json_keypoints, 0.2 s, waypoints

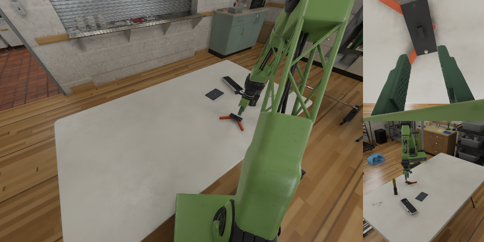R 711 -191 80, 0 0 -100, 79 -62 0, 40. Base. Head 2 48. Camera 19 197 747, 67 2 -74, 3 -100 0
{"arm": {"points": [710.4, -190.9, 199.6, 687.4, -172.2, 79.5, 734.4, -208.9, 79.6]}, "base": [0.0, 0.0, 0.000], "head": [0.034, 0.836]}

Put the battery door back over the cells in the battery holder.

{"arm": {"points": [710.1, -192.2, 195.4, 687.4, -173.3, 75.3, 734.4, -209.9, 75.4]}, "base": [0.1, -0.1, 0.000]}
